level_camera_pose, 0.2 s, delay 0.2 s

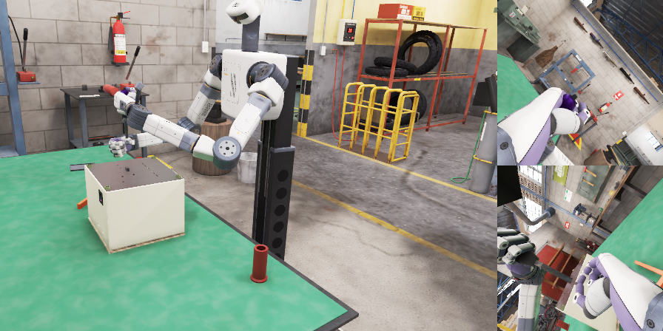R -442 439 1471, 67 -21 -72, -73 -1 -68, 0, tips 18 39 106, 19 52 108, 6 43 68, -10 41 61, -21 40 55. L -432 259 1539, 13 -9 99, 98 14 -11, 0, tips 35 -64 102, 20 -38 67, 5 -37 67, -9 -33 63, -22 -31 60. Base. Camera 655, 2 32 95, 100 -5 0
R389610618567479428427499432000t500500500i500500500m500500500r500500500l500500500 L392565635513491599598514489000t500500500i500500500m500500500r500500500l500500500 B500500500

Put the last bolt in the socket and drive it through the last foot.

R389609618t500502499i500499499m500500501 L392565635513492599598514488000t499499500i500493491m500491492r499490491l500492489
